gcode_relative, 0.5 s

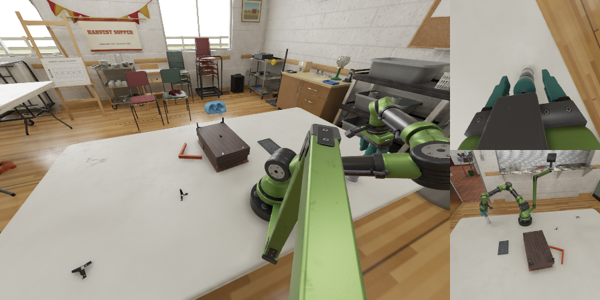R -340 -303 156, -34 -17 -93, -45 89 0, 70. Camera 16 421 561, 33 -73 -60, -91 -41 0

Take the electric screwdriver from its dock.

G91 G1 X-0.9 Y-0.3 Z-1.6 A0.0 B0.0 C0.0 S30.0
